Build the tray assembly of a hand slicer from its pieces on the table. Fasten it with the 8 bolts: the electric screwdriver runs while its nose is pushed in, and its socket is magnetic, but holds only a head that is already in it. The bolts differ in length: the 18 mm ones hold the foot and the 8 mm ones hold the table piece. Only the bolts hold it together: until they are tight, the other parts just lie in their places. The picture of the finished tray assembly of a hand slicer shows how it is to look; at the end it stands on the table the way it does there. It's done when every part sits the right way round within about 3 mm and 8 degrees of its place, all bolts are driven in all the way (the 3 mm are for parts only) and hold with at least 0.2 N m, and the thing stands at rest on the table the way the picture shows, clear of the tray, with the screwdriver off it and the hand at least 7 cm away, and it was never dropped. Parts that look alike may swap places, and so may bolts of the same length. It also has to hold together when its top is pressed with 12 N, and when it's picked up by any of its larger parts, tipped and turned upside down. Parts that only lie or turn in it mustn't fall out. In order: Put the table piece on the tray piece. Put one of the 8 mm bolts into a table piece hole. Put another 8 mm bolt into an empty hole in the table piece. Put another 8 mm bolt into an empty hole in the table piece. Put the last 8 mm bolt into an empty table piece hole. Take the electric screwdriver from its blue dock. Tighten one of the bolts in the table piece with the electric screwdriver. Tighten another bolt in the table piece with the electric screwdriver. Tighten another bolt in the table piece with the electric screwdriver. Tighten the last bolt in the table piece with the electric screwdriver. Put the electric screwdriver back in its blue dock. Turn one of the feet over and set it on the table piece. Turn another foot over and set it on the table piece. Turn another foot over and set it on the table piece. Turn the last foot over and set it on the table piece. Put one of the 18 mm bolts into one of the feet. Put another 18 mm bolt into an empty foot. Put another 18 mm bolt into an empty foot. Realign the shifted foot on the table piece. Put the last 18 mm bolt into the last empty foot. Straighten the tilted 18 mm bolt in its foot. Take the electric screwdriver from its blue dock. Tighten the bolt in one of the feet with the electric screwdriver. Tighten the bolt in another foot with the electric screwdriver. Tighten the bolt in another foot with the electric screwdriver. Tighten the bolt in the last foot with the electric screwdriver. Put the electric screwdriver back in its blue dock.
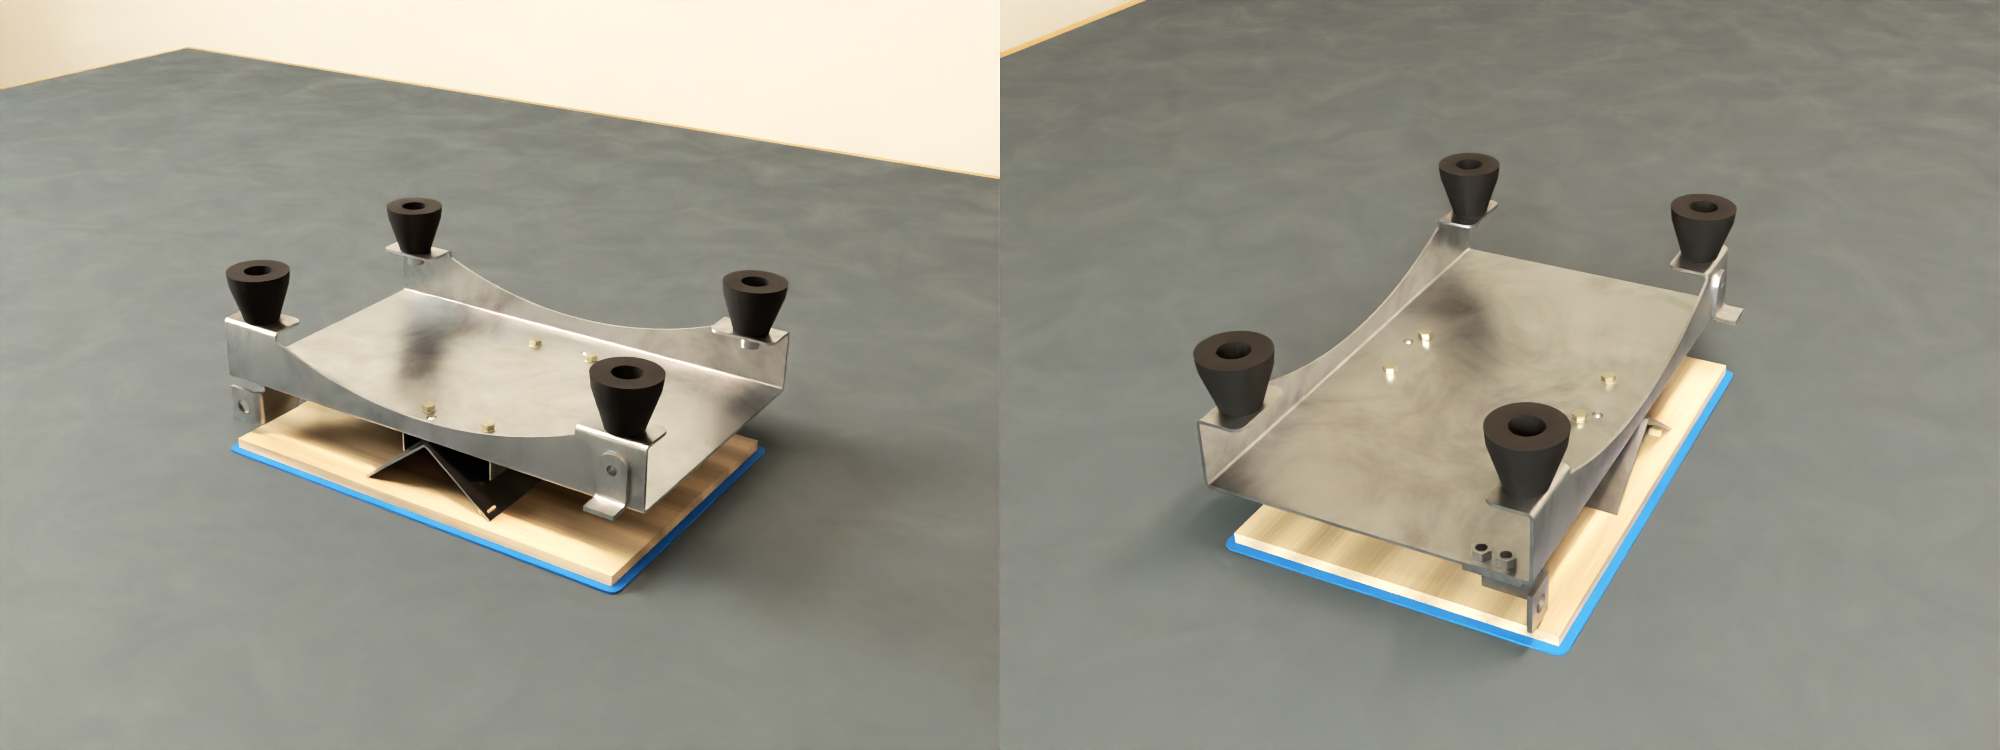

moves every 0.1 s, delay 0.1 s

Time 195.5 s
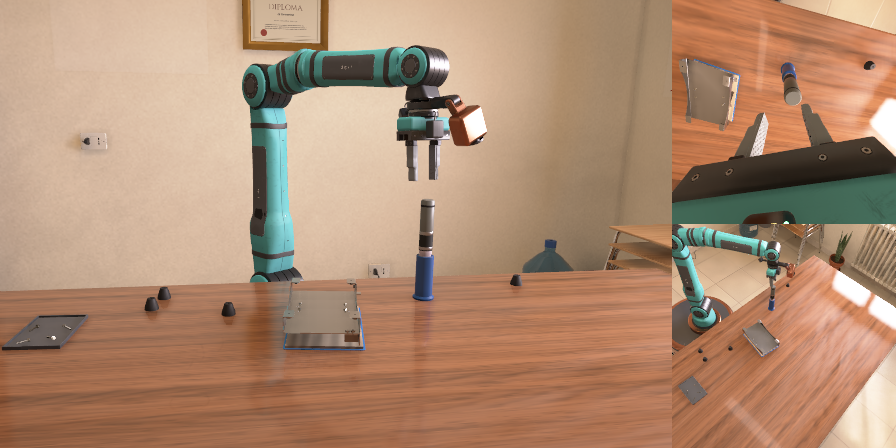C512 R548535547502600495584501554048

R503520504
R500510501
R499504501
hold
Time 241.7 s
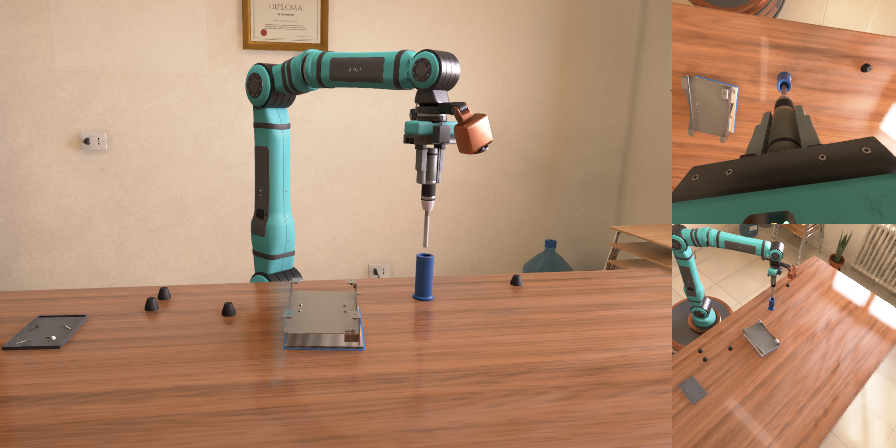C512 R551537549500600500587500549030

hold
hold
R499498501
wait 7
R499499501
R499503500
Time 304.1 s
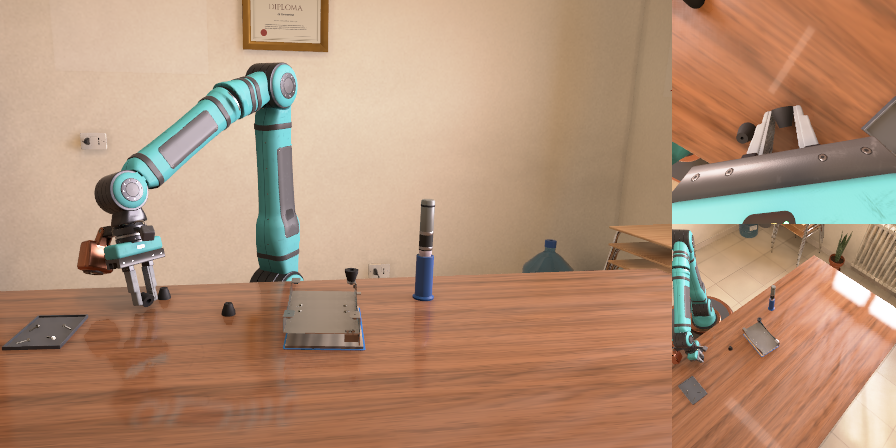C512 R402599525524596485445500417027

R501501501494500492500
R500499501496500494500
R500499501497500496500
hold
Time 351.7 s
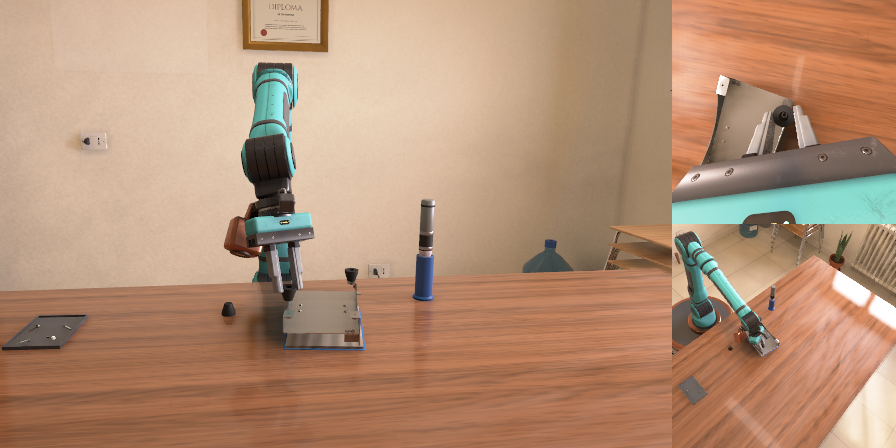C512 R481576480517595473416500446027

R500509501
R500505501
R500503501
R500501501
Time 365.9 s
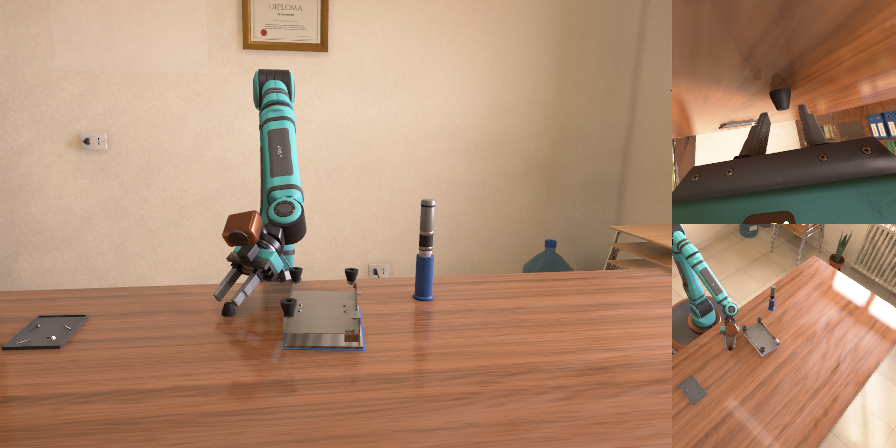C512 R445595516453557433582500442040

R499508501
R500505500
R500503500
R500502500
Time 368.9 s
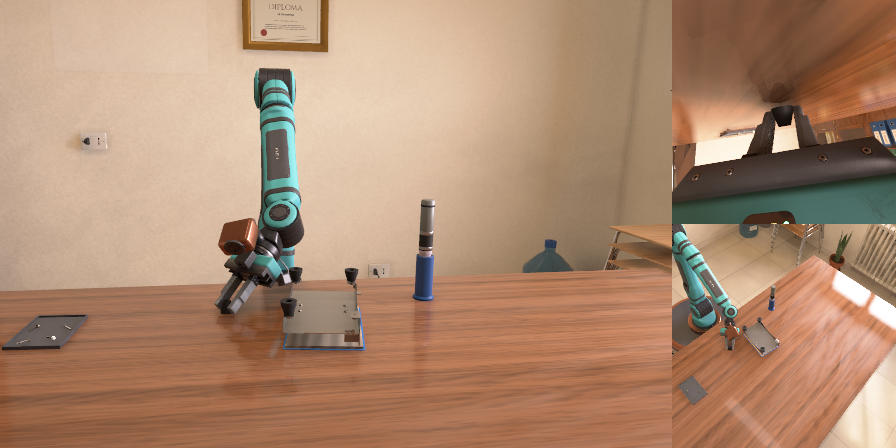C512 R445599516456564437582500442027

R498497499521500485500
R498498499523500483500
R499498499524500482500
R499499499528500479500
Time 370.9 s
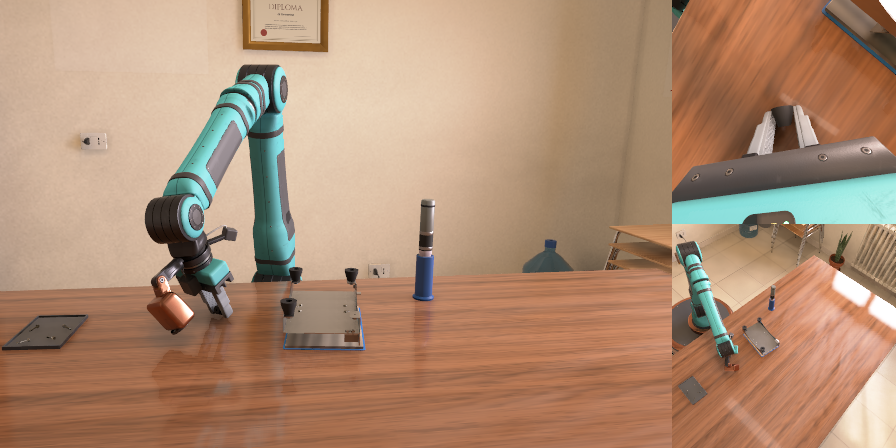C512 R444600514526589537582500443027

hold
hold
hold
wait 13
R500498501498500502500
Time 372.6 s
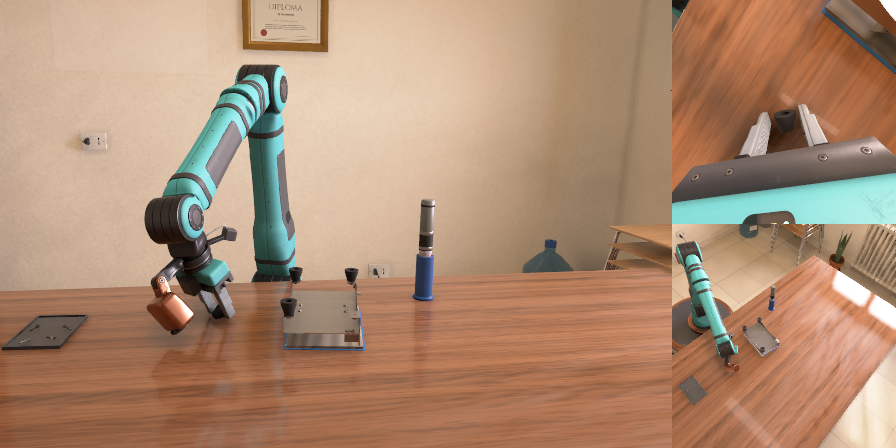C512 R444600514526589537582500443040

R500498501496501503500
R501497501491502507500
R501496501485503511500
R501496501478504517500
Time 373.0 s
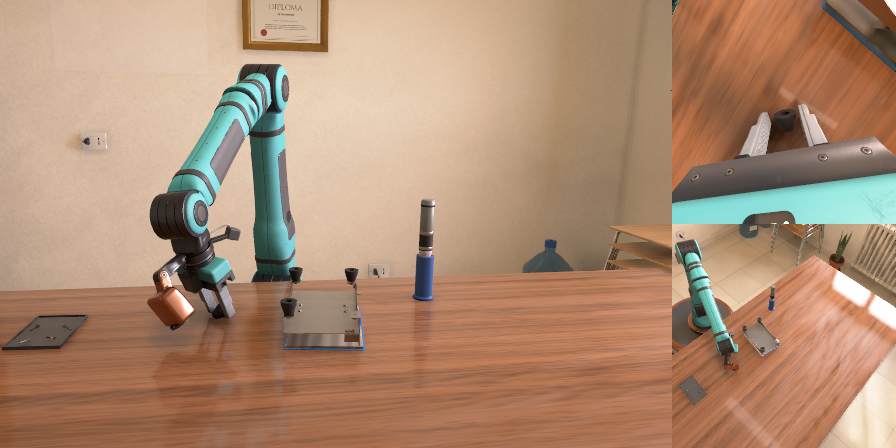C512 R444600514522592531581500442040

R501495501473504521500
R499496500470503523500
R499497499469502524500
R498498499469501525500
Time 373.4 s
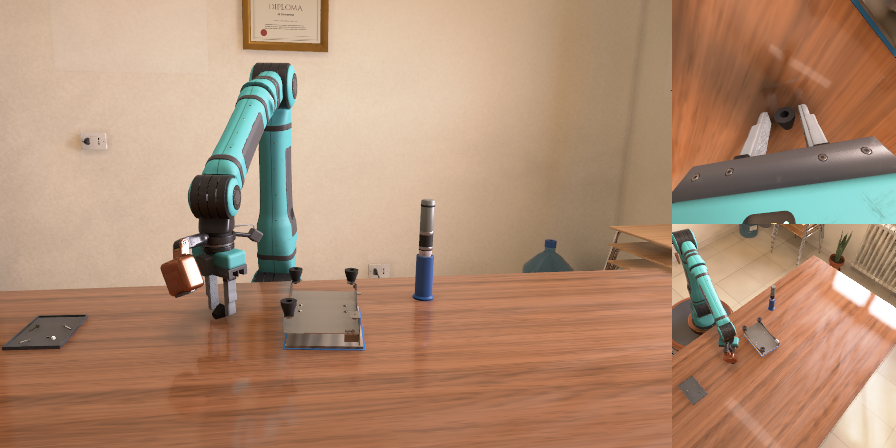C512 R444599514499600500579501438040

R498498499469500526500
R499499499470500524500
R500499499473500521500
R500500500476499519500
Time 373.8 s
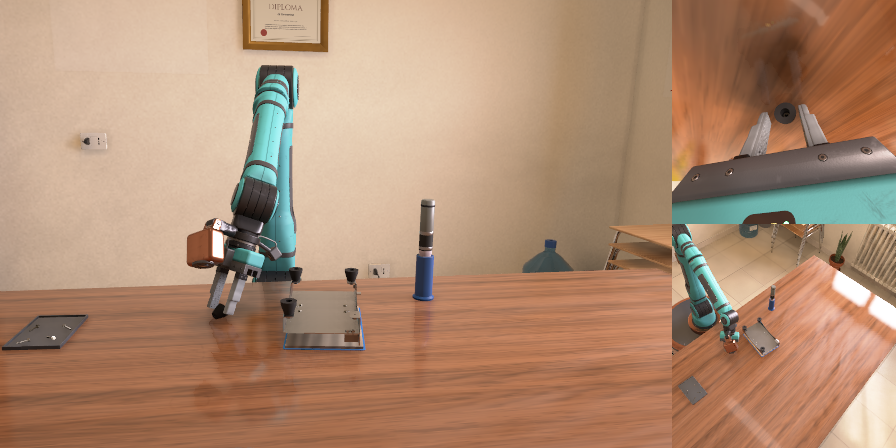C512 R443599513470589465578501437040

R500500500478499517500
R501499500482499515500
R501499500486500511500
R501499500491500507500
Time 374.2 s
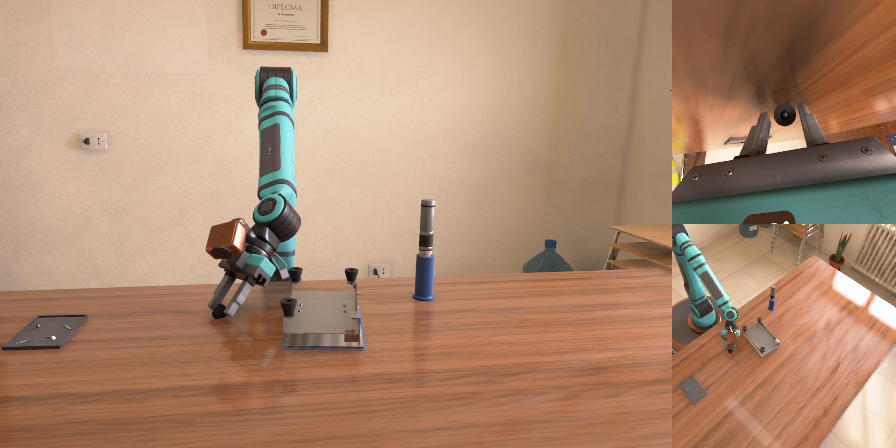C512 R443599513455569444578501438040

hold
hold
hold
hold
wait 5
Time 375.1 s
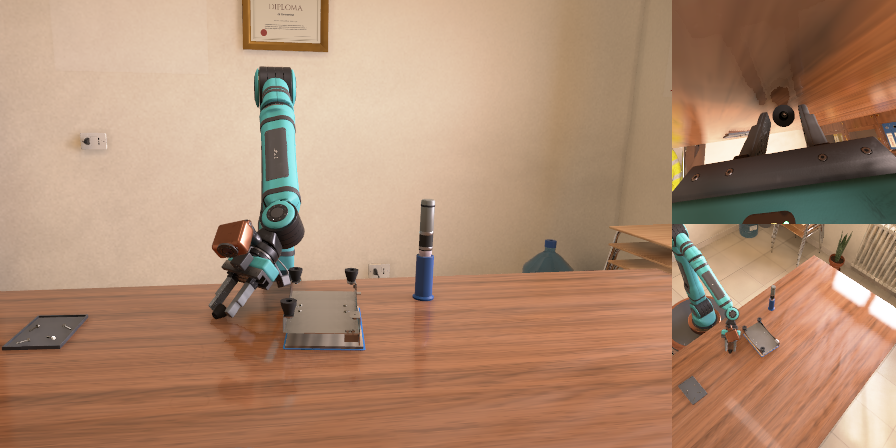C512 R443599513452564440578500438040

hold
hold
R500499501500500500460
hold
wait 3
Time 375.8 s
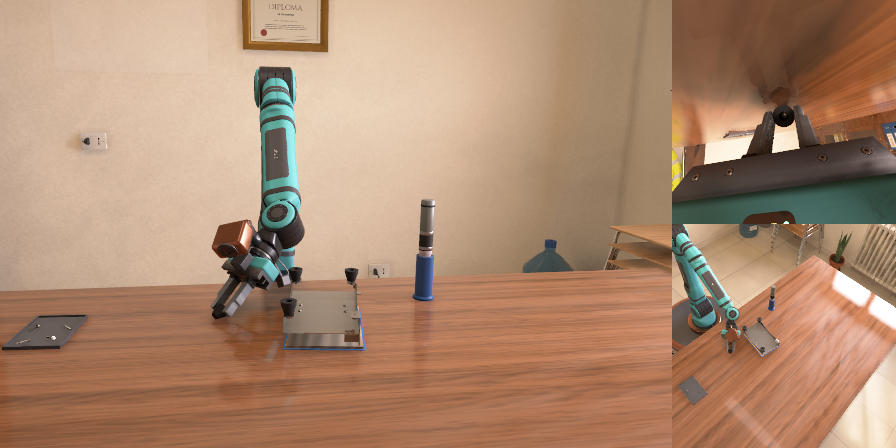C512 R443599513452564440578500438028

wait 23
R500498501
R500494501
R501487501
R503475498501500499500
R507466495504500497500
R520466486509500492500
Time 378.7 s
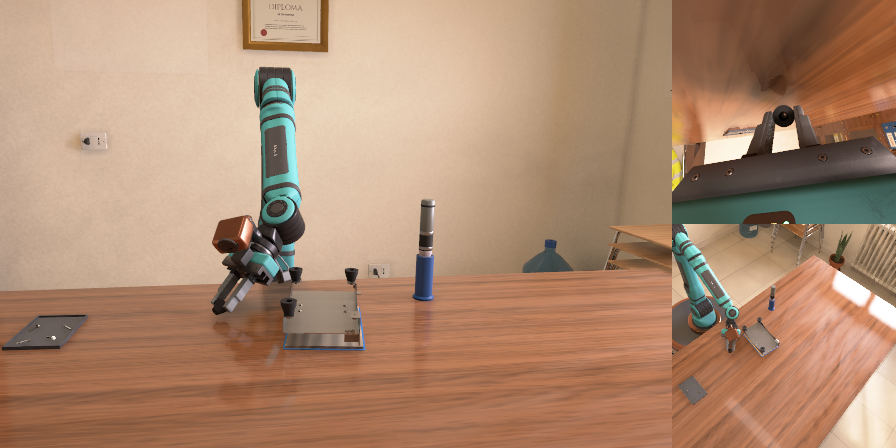C512 R444595513452564440578500438027

R535472478515500488500
R548481472520500484500
R555487470523499482500
R559489471524499480500
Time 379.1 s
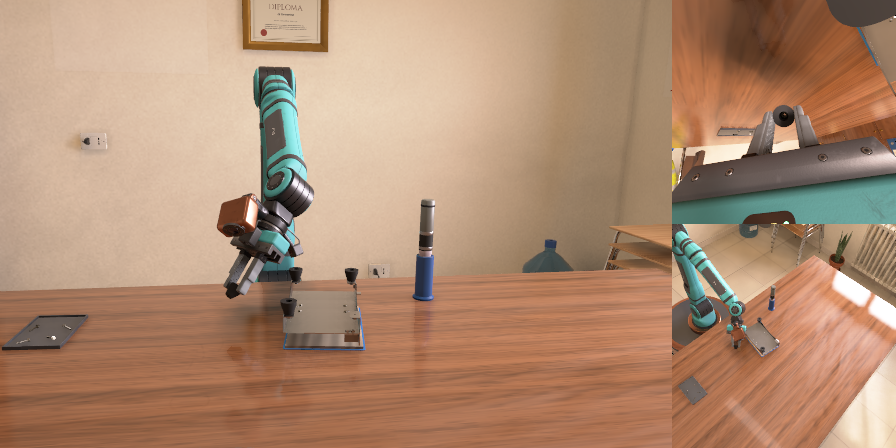C512 R454585506460578452578501437027

R561488473524499479500
R561487474524500479500
R559485474524500480500
R557484473525500480500
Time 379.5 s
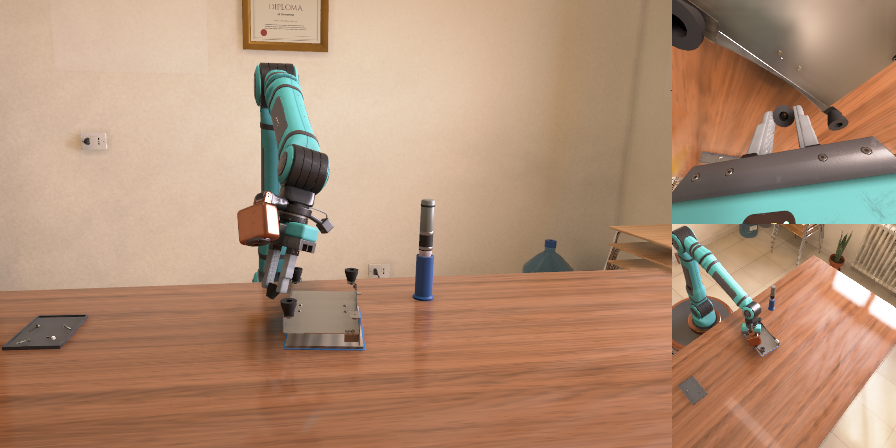C512 R475582497481595477578501438027

R556484473525500480500
R555483473524500480500
R553484474523500481500
R546490476520500484500
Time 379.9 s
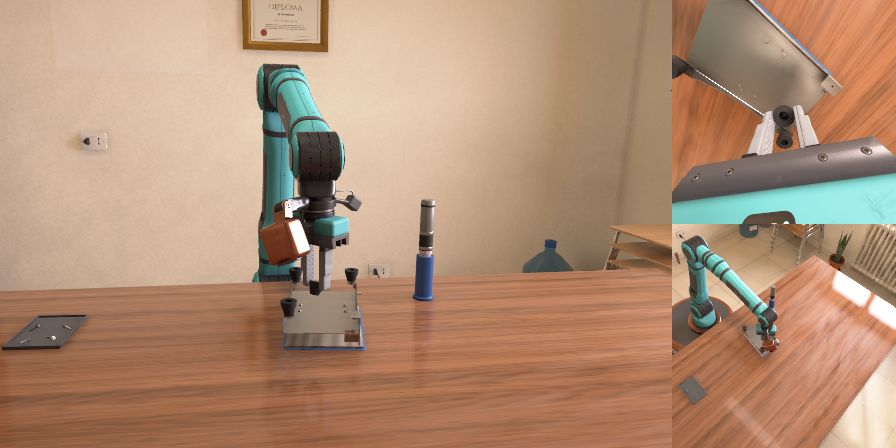C512 R495576488504600507579501439027

R537499480516500487500
R523509487511501492500
R512514494
R504515498502501498500
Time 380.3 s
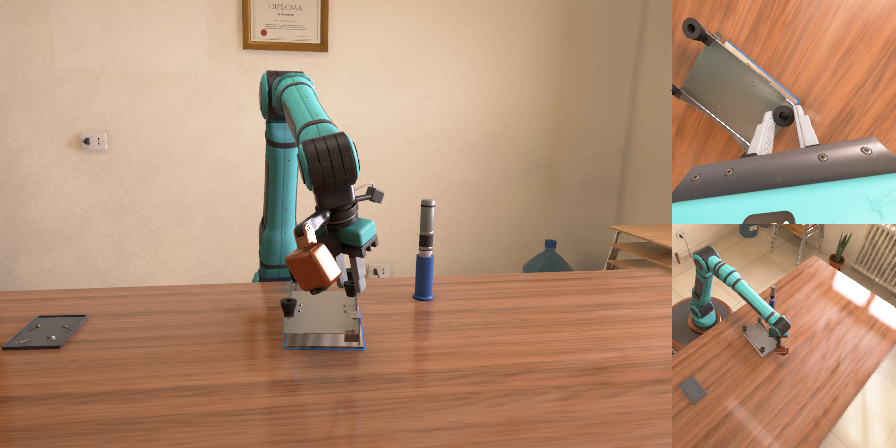C512 R508574480518595526579501439027

R501512500
R500509500
R499505501
R499502501
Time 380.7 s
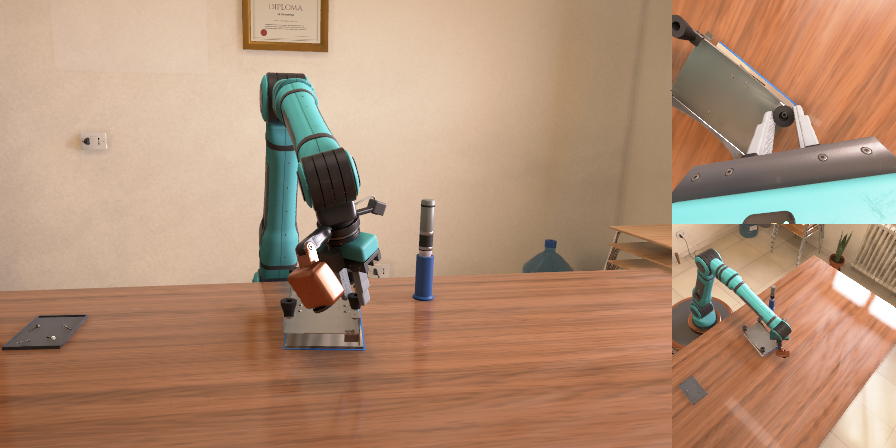C512 R510580479521593529579501438027

hold
hold
R500499501
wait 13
R500500501
R500502501
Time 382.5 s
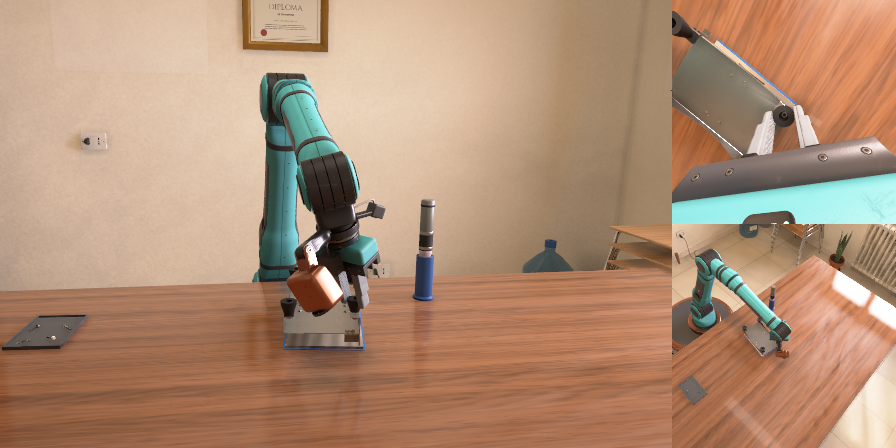C512 R510581479521593529579501438027

R500503501
R500503502
hold
R500500502
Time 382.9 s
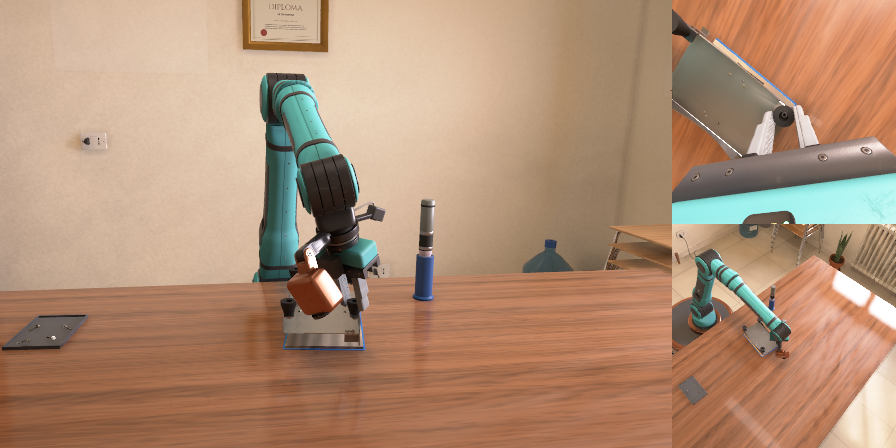C512 R510582479521593529579501438027

hold
R501500501
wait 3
R501500501500500500500
hold
R501500501500500500515
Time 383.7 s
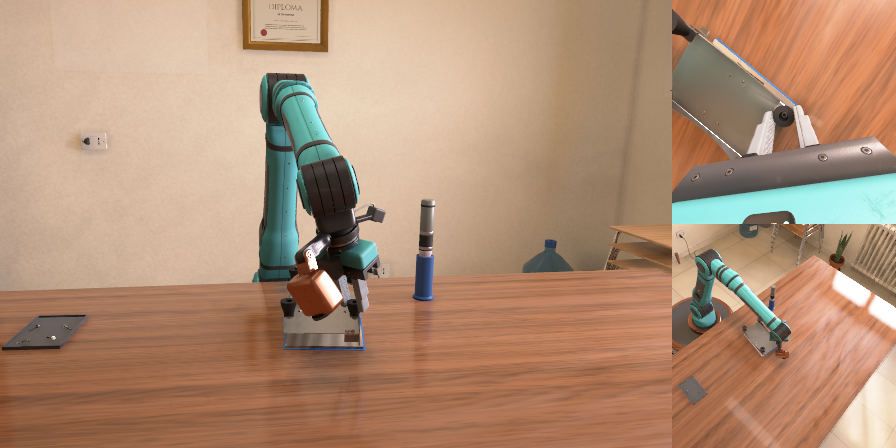C512 R510582479521593529579502439027

R501500501500500500513
hold
R500498502
hold
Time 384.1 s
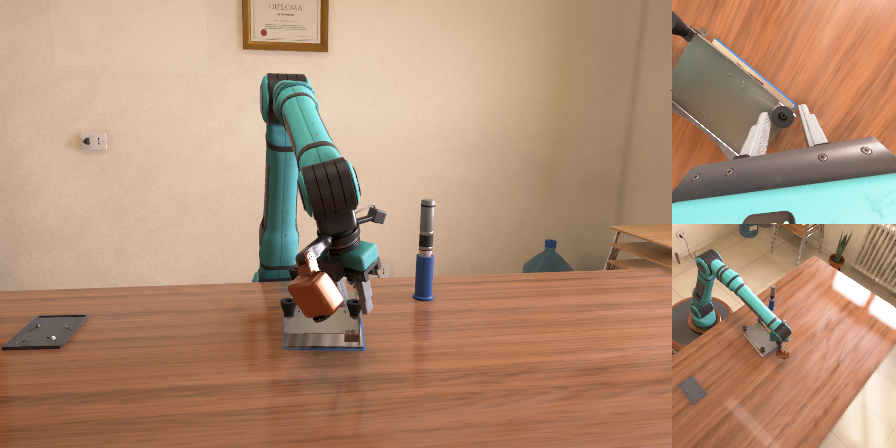C512 R510583479521593530579502439040

hold
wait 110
R500497501
R500493501
R500486501
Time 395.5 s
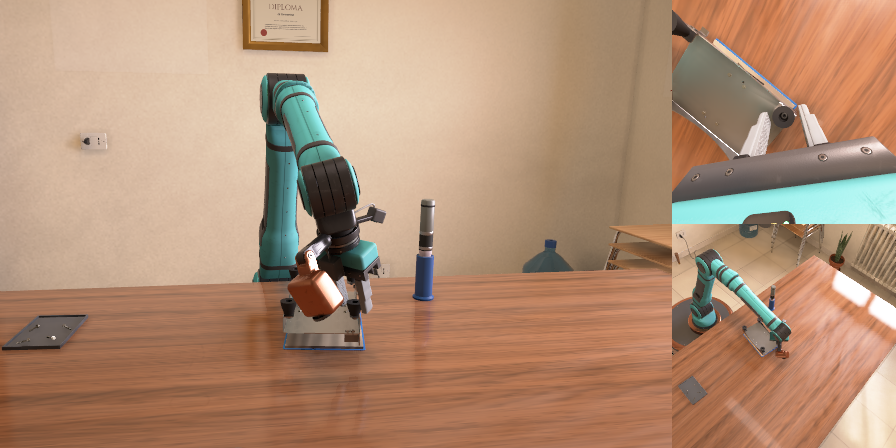C512 R510583479521593530579502439040

R498473501499499500500
R492464502499496500500
R474468503499487501500
R456481503498477501500
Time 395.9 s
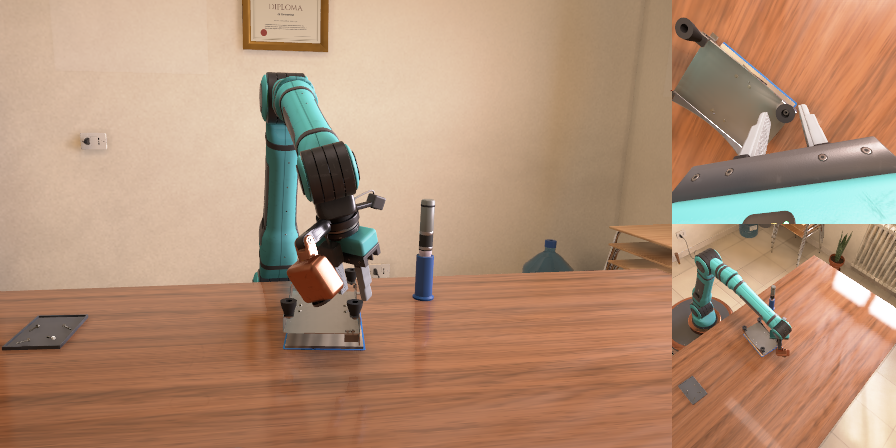C512 R509575479521593529580501440040

R442496504498469502500
R437504505497465501471
R434508506497464502500
R433508505496463501500
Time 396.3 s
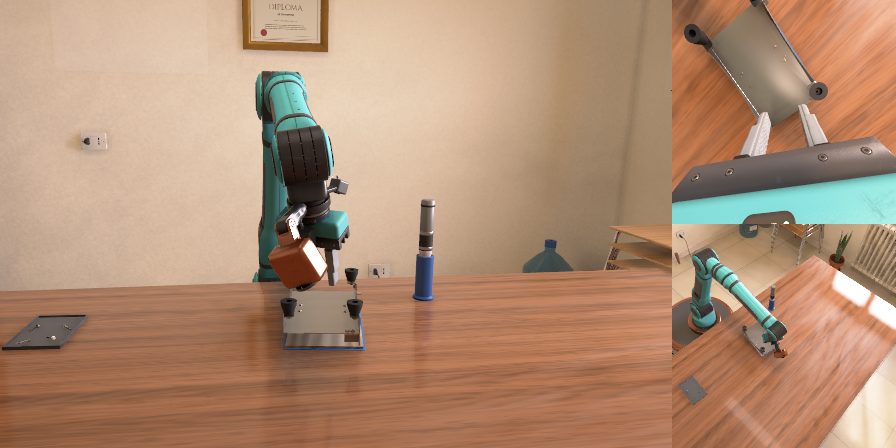C512 R491571480510594532595501468039

R432506504496463501500
R431506502496463501500
R431507501497463500500
R431509499497463500500
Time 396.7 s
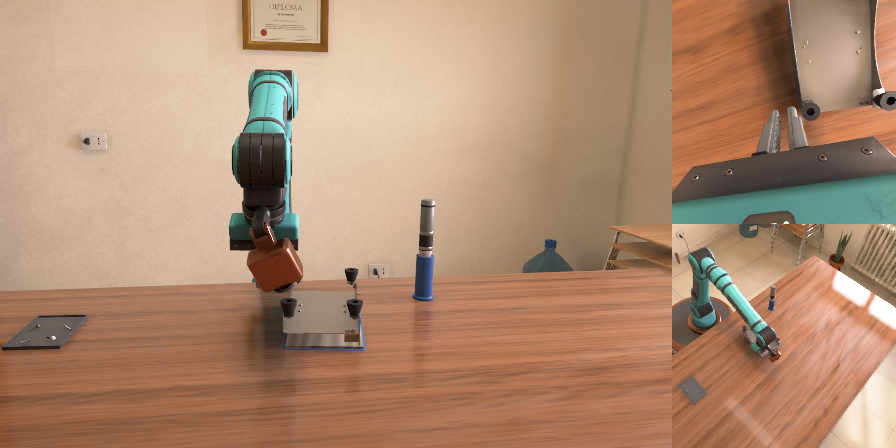C512 R468574481496596529599501512011

R432509500497463500500
R433508501496463499500
R432507502496462499500
R431508502497462498500
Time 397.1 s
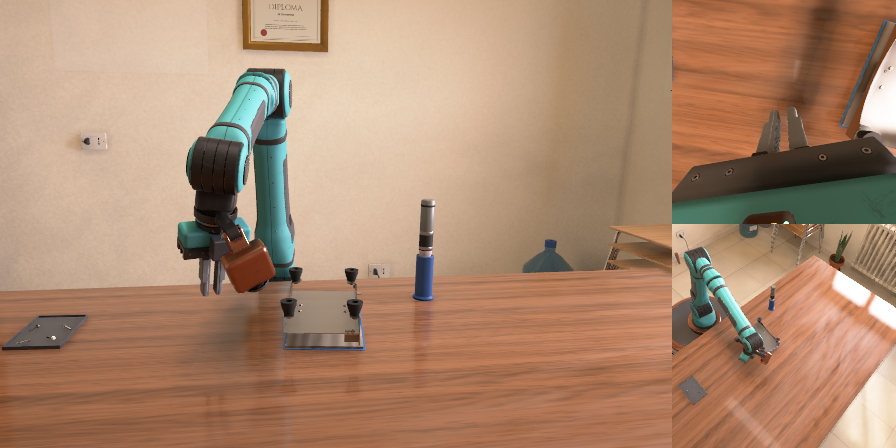C512 R444578480486597521584500554011

R432509500497463498500
R433509500497463498500
R434509500497463498500
R434509501498463498500
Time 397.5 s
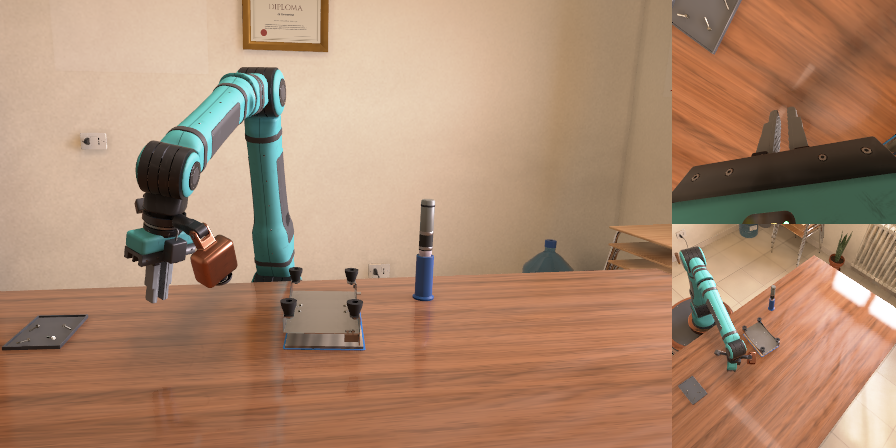C512 R423581479483598512557500582011

R434509501499463497500
R433509501499463497500
R434509500499463497500
R436510501499464497500
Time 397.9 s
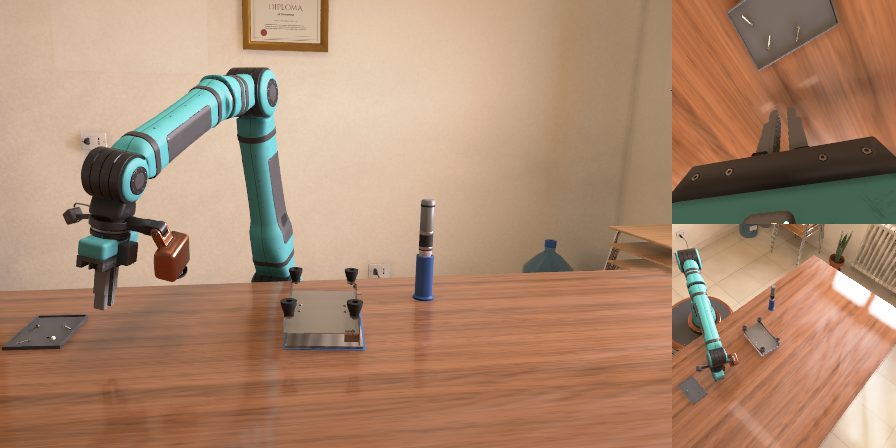C512 R400584479484599503515500599011

R441510500500465497500
R447512501500468498500
R458517502501474499500
R471522503501482499500
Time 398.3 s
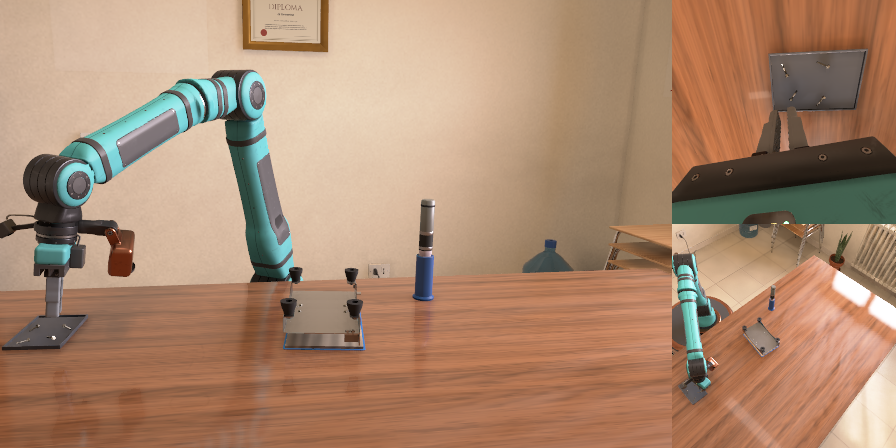C512 R375589478490599496467500594011

R484521502500490500500
R493517501
R497509501
hold
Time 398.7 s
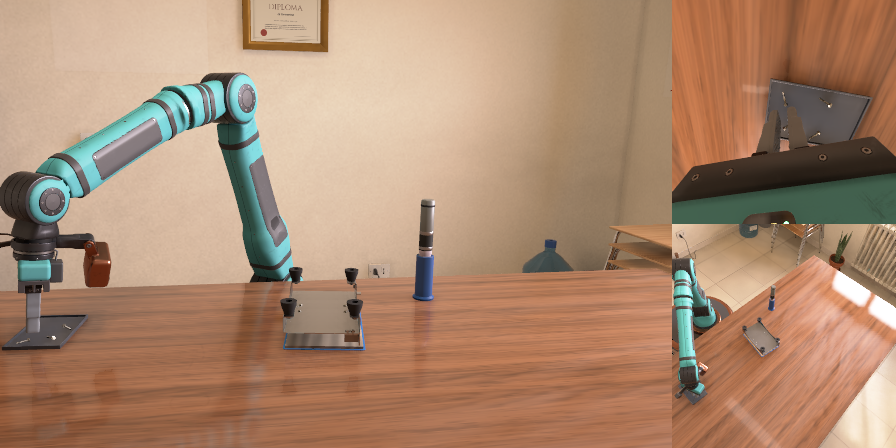C512 R368596479491600495451500587011

R500499501500500500500
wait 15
R500500502
R500503502
R499505502
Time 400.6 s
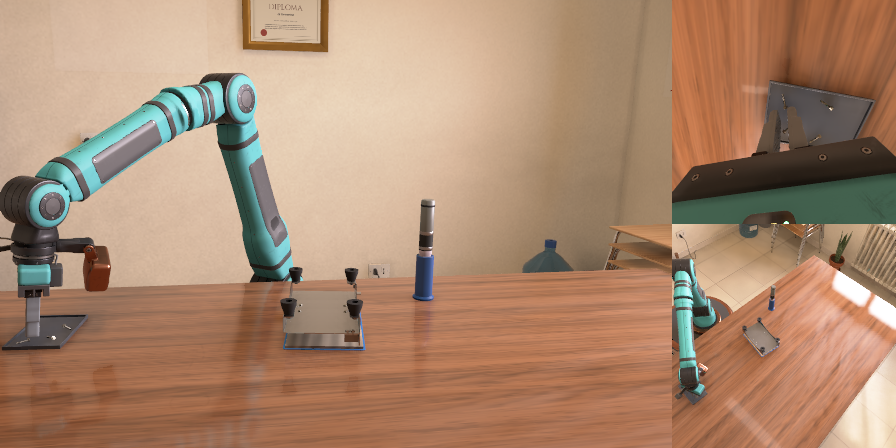C512 R367598479491599495451500587011

R499506502
R499505502
R500503503
R500502503
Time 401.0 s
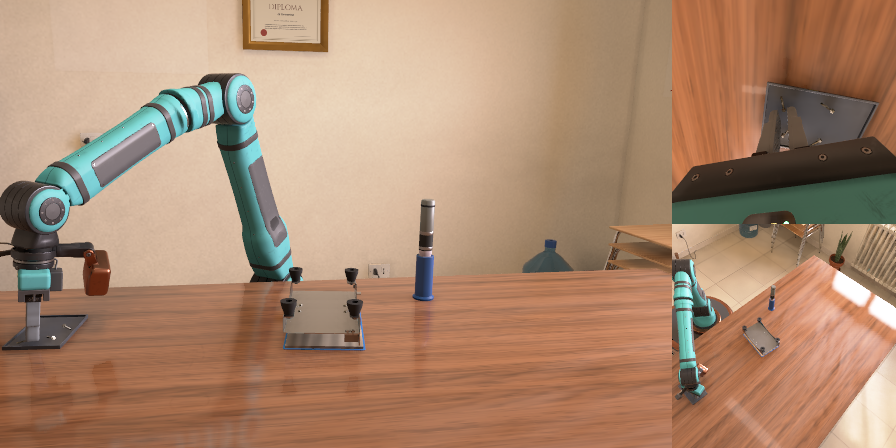C512 R367600479491599495451500587011

hold
hold
R501499501
R501499501500500500489
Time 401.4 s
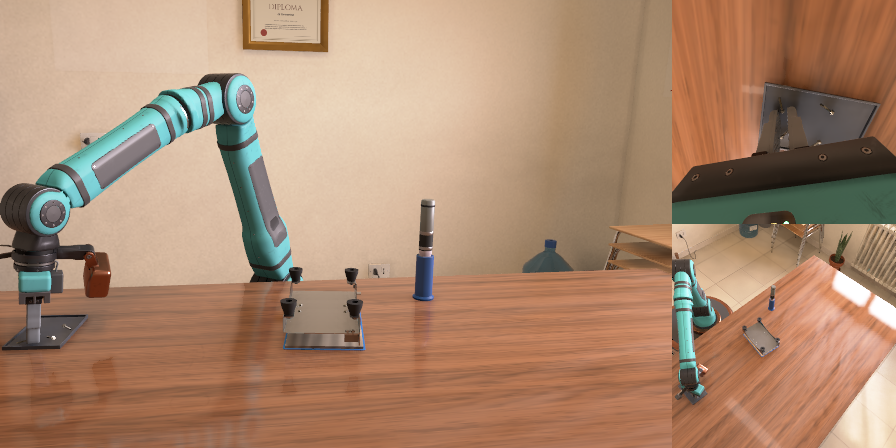C512 R367601479491599495451500587011

hold
hold
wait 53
R500496501
R500491501
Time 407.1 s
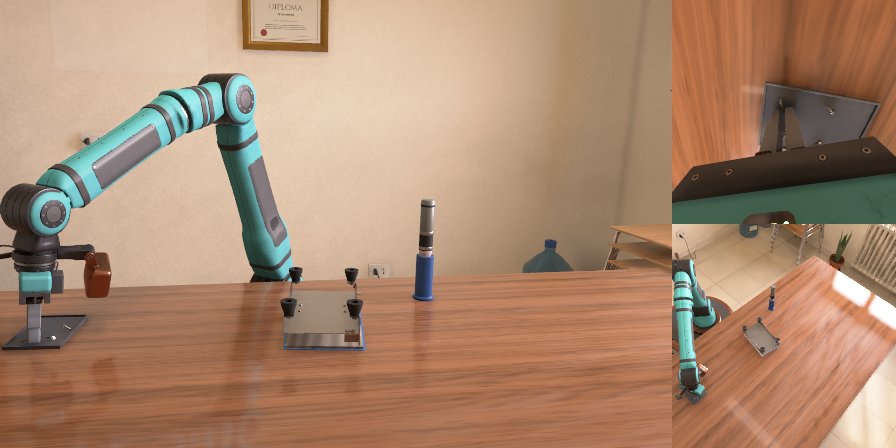C512 R367601479491599495451500587006

R503480502500501499500
R507468503501502498500
R520463504502506495500
R537466505505512490500
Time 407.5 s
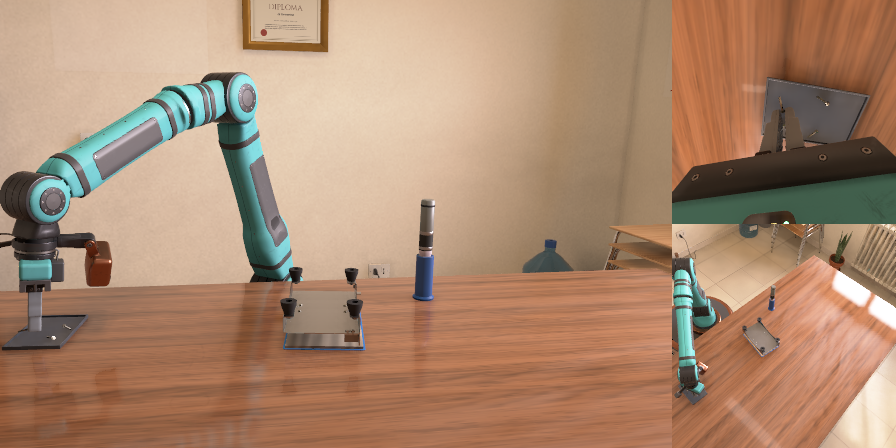C512 R368596480492600495452500588006

R552475506507518484500
R562481505507521480500
R566486505506523477500
R569487504504524476500
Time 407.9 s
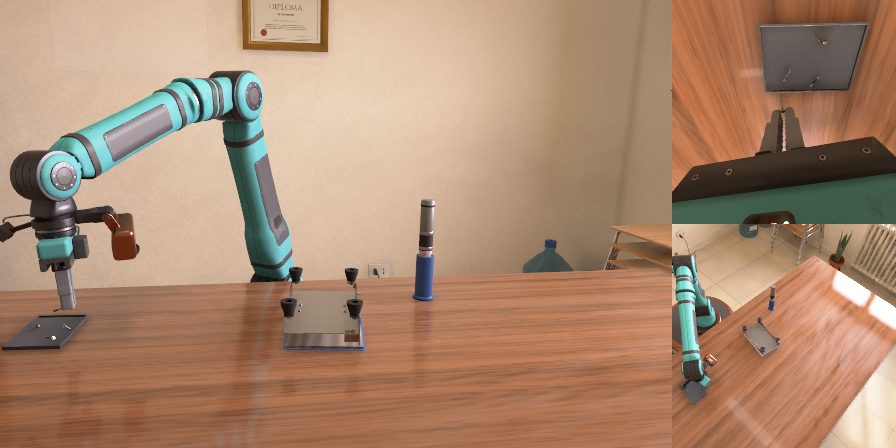C512 R386585482510599503472500596006

R570487502503524475500
R571486499501524475500
R571485497499524475500
R571484496497524475500
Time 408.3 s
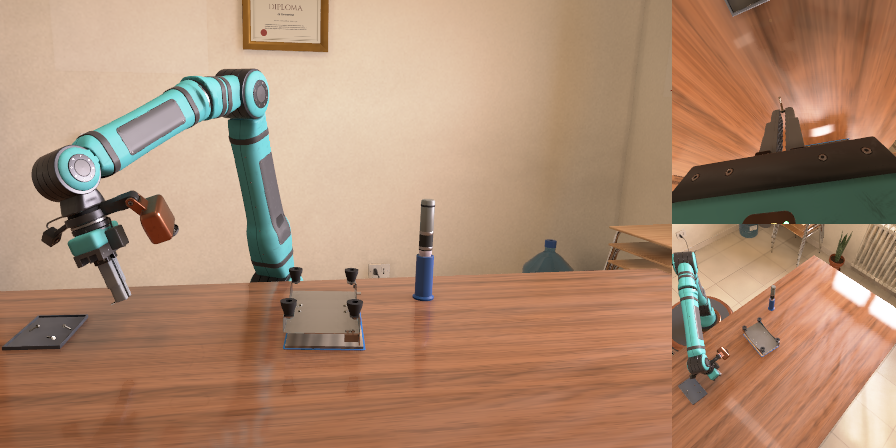C512 R411581482538592500501500600006

R570483496496524476500
R569484496494524476500
R567484497492524476500
R566484496490524477500
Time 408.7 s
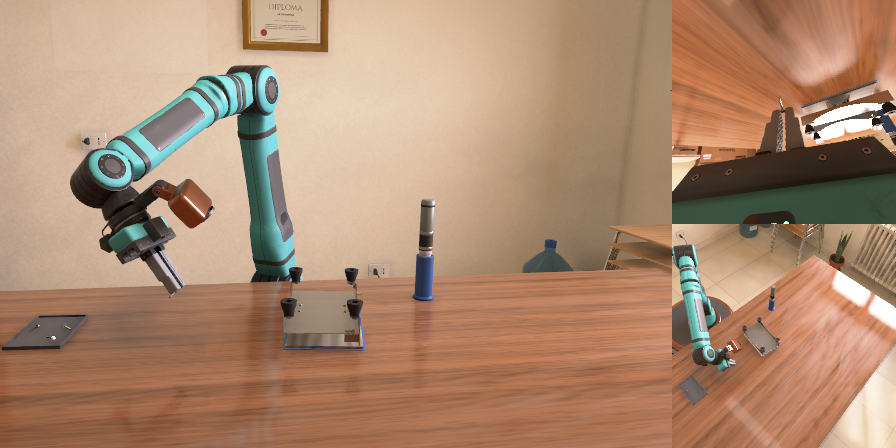C512 R435576481560578482530499595006

R566484496488524478500
R567484495487525479500
R565484497486525480500
R560485499485524482500
